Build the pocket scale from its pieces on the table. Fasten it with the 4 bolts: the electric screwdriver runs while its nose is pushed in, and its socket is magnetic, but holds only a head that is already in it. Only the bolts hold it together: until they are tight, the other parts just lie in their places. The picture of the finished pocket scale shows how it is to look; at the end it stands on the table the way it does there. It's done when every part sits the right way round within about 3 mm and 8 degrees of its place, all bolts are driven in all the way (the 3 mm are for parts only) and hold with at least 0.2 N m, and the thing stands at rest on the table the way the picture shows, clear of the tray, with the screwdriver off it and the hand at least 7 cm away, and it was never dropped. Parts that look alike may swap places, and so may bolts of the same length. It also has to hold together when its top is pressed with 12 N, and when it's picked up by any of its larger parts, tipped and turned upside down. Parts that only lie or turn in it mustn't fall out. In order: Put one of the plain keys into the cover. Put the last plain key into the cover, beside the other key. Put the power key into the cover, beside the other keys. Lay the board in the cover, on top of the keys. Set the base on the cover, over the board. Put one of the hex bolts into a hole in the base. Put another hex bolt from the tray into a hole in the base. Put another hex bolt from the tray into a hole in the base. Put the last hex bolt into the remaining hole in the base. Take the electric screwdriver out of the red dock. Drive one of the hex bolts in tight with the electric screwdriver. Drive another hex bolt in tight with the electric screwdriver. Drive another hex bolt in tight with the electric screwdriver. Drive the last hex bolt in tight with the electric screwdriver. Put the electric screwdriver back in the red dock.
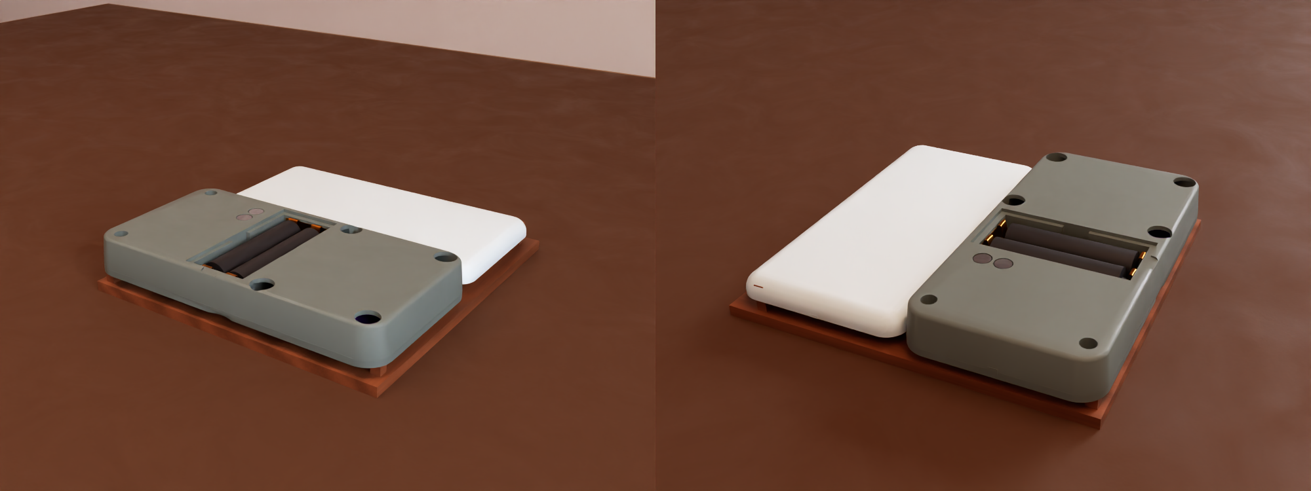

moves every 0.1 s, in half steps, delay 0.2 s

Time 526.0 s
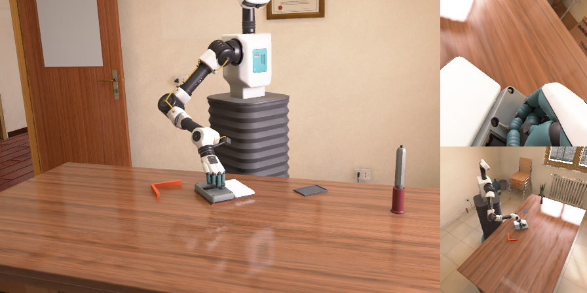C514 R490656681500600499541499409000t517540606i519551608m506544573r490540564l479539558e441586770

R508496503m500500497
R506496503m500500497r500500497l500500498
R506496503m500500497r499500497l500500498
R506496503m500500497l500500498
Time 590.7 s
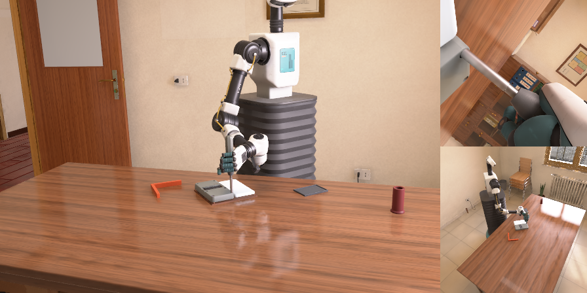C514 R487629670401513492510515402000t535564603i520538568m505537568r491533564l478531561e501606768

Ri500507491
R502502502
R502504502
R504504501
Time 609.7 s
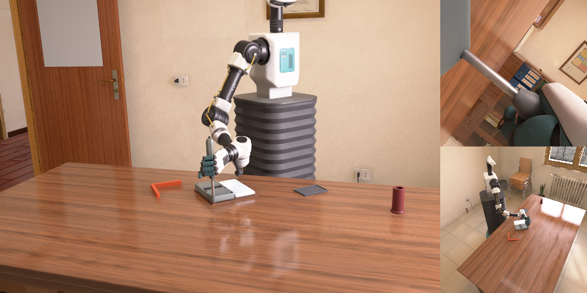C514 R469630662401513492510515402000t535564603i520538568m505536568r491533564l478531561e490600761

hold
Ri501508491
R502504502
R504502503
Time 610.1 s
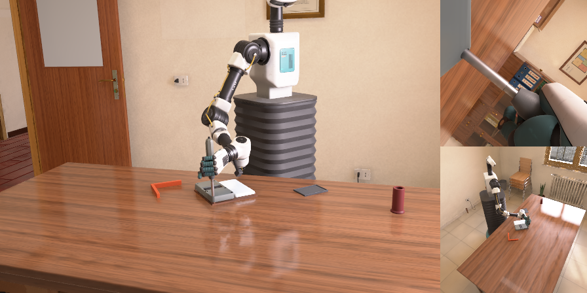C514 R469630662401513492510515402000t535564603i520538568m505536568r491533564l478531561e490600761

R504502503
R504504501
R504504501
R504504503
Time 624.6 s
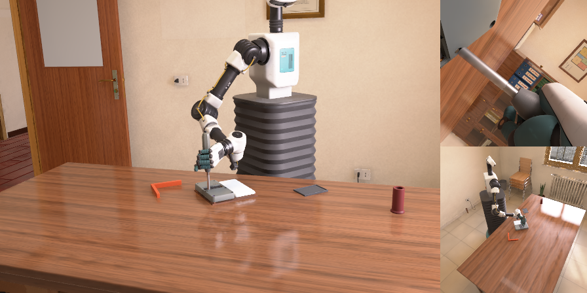C514 R465627676401511492510515402000t535564603i520538568m505537568r491533564l478531561e478594772

hold
R502496500
hold
hold
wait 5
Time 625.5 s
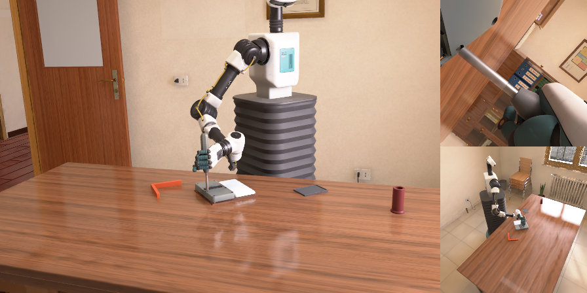C514 R464627676401511492510515402000t535564603i520538568m505536568r491533564l478531561e477594771

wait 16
Rl501508486
hold
R502498500
R500502500
R500504500
R502504500
R502504500
R502508500
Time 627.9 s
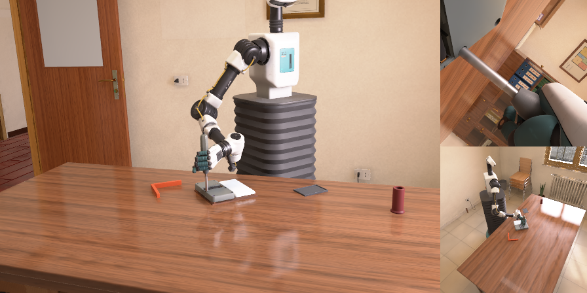C514 R463629676401511492510515402000t535564603i520538568m505536568r491533564l478531561e478594771

R500506500
hold
R500502500l500508487
R500504500
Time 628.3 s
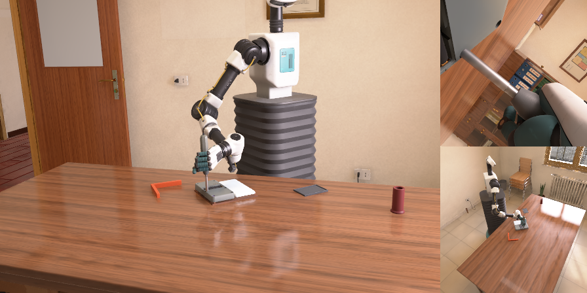C514 R463629676401512492510515402000t535564603i520538568m505536568r491533564l478531561e478594771

R500504500
R500502500
R500502500
hold
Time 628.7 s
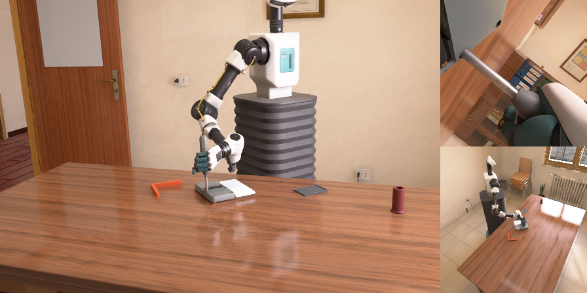C514 R463630675401513492510515402000t535564603i520538568m505536568r491533564l478531561e478594771

R500504500m500509491
hold
R502502502
R504502503
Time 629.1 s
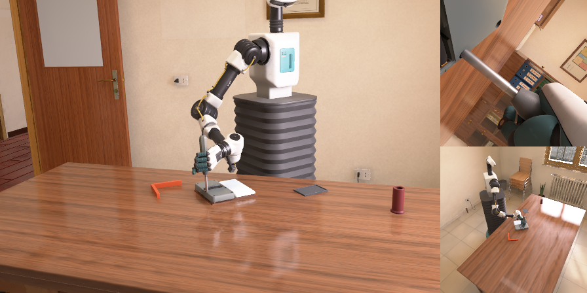C514 R463630675401513491511515402000t535564603i520538568m505536568r491533564l478531561e478594771

R504504501
R504504501
hold
Rm500509490
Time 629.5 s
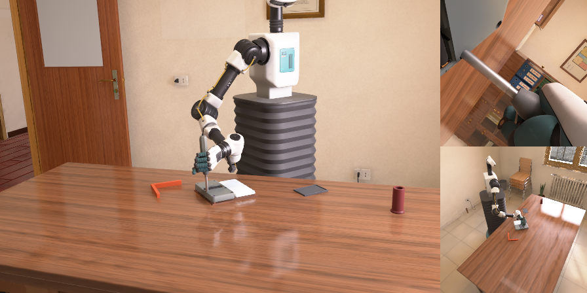C514 R463630675401513491511515402000t535564603i520538568m505537568r491533564l478531561e478594771

hold
hold
Rr500510488
hold
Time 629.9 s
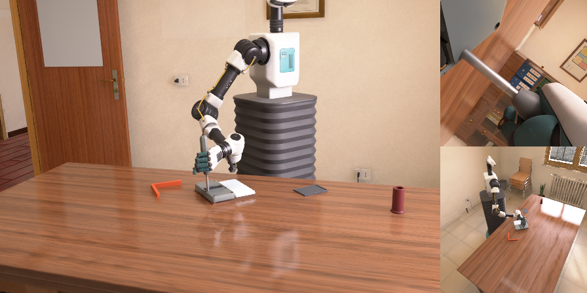C514 R463630675401513491511515402000t535564603i520538568m506537568r491533564l478531561e478594771

hold
R500504502
Rr499510488
hold
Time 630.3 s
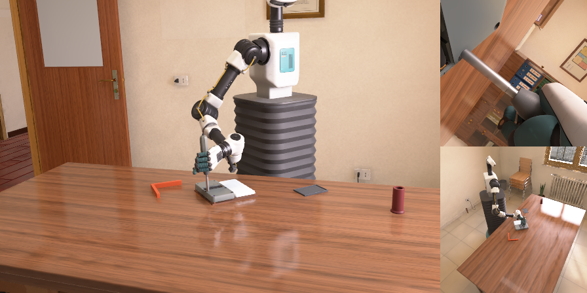C514 R463630675401513491511514402000t535564603i520538568m506537568r491533564l478531561e478594771

hold
hold
R499504504
hold
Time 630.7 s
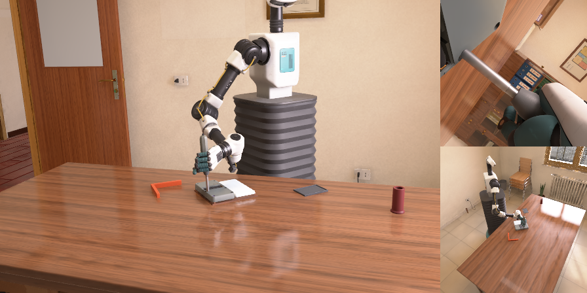C514 R463630675401513491510514402000t535564603i520538568m506536568r491533564l478531561e478594771

hold
hold
hold
R502504502
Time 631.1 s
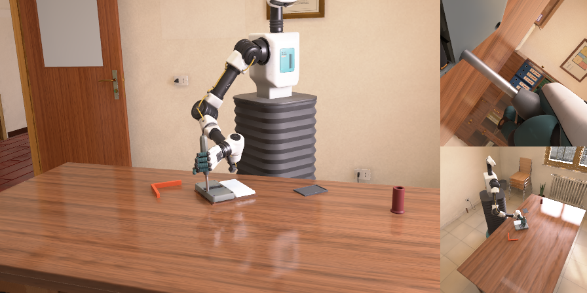C514 R463630675401513491510514402000t535564603i520538568m506537568r491533564l478531561e478594771

Rl501508486
hold
Rr498510488
hold
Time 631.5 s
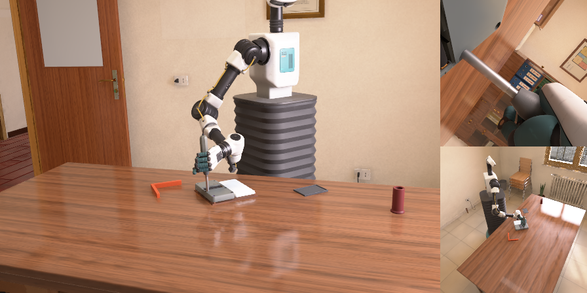C514 R463630675401513491510515402000t535564603i520538568m506536568r491533564l478531561e478594771

hold
hold
hold
Rl500508486
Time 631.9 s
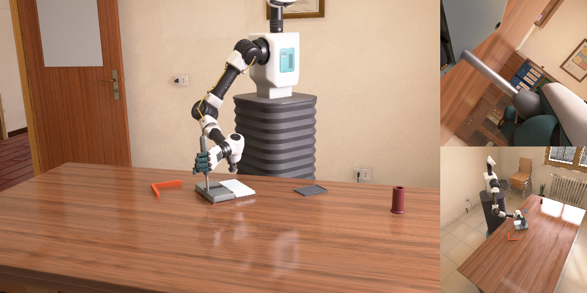C514 R463630675401513491511515402000t535564603i520538568m506536568r490533564l478531561e478594771

R502506502
Rr499510488
hold
Rm499509490
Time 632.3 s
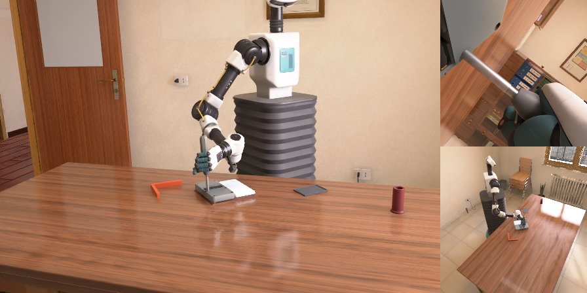C514 R463630675401513491511514402000t535564603i520538568m506536568r490533564l478531561e478595771

hold
R498504502
Rm500509490r500510488
R500504502
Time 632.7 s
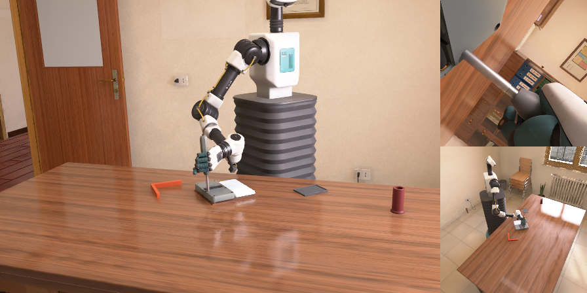C514 R464630675401514491511514402000t535564603i520538568m505536568r490533564l478531561e478595771

R502504502
hold
R501504504
hold
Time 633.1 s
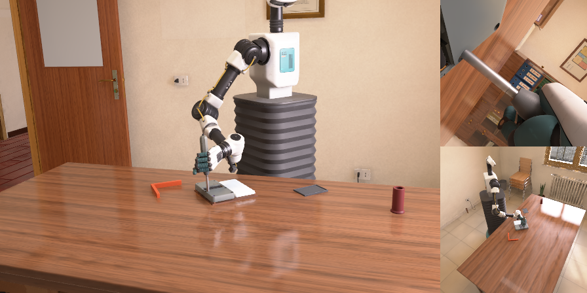C514 R464630675401513491511514402000t535564603i520538568m505536568r491533564l478531561e478595771

R499504506
hold
R497506504
R498504502
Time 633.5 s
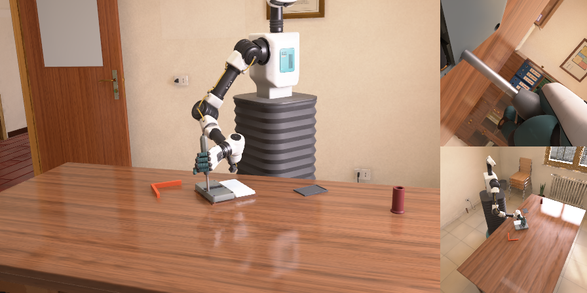C514 R464630675401513491510514402000t535564603i520538568m505536568r491533564l478531561e478595771

R500504502r499510487l501508486
R500504500m500509490
hold
R504504501
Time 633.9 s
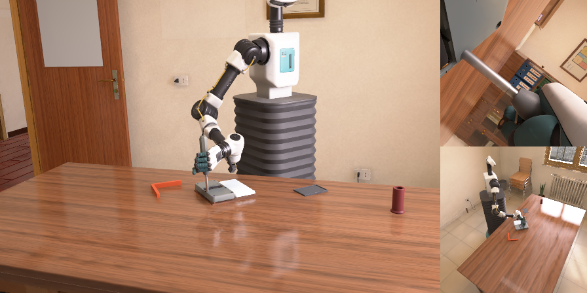C514 R463630675401513492510515402000t535564603i520538568m505536568r491533564l478531561e478594771

R504504503
hold
Rr499510488
hold
